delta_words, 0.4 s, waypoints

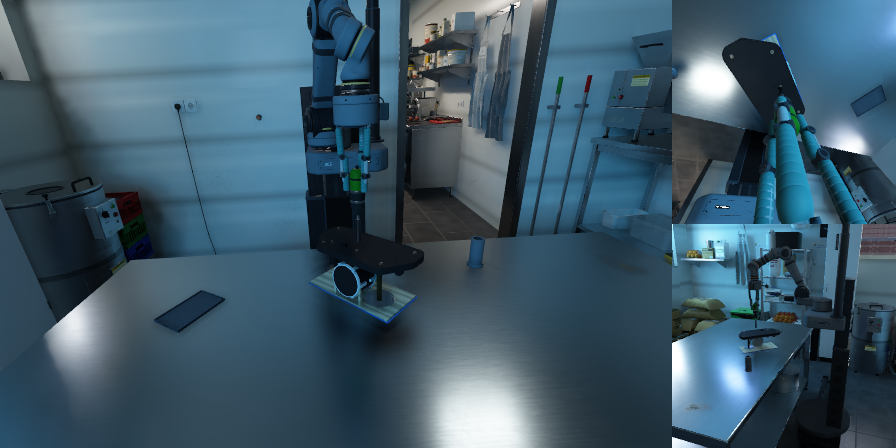R 41 201 751, -1 100 1, -43 0 -90, 35. Base. Camera 512, -2 37 93, 100 5 0

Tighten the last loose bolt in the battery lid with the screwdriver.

R right 92 up 6 near 17 tipaway 0 close 35
